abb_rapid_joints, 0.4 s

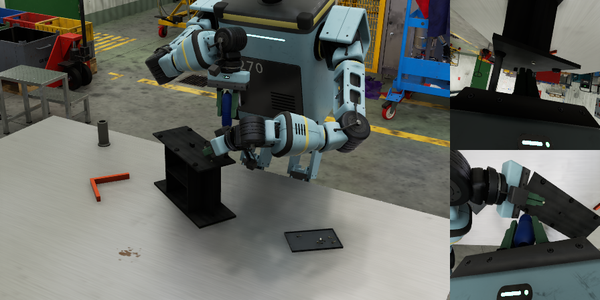R joints 94 -1 -62 89 67 -114 66, 450 58 332, 14 3 -99, 24 -97 0, 29. L joints 68 25 -51 83 102 -75 116, 485 17 213, -22 -80 -56, 97 -26 0, 2. Torso joints 480. Base. Camera 1841 858 966, -78 -45 -42, -50 86 1
T_ROB_R: MoveAbsJ [93.7,-0.9,-61.9,89.4,66.7,-114.2,66.0], vmax, fine, tool0;
T_ROB_R: g_MoveTo 29.2;
T_ROB_L: MoveAbsJ [67.6,24.8,-51.5,83.4,102.2,-75.4,116.3], vmax, fine, tool0;
T_ROB_L: g_MoveTo 1.8;
Set_torso [480.1];
Set_base [0.0,0.0,0.0];

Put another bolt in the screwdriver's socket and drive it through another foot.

T_ROB_R: MoveAbsJ [93.2,-0.8,-62.2,89.3,66.6,-113.9,65.8], vmax, fine, tool0;
T_ROB_R: g_MoveTo 0.4;
T_ROB_L: MoveAbsJ [67.4,24.6,-51.5,82.8,102.1,-75.3,115.6], vmax, fine, tool0;
T_ROB_L: g_MoveTo 2.8;
Set_base [-0.1,-0.1,0.0];
